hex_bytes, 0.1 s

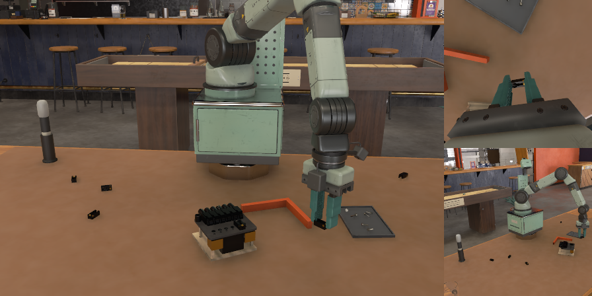R 215 434 821, 0 100 0, 64 0 -77, 28. Camera 502, 0 32 95, 100 0 0

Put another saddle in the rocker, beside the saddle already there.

72A7637A87F47FB89ECE5
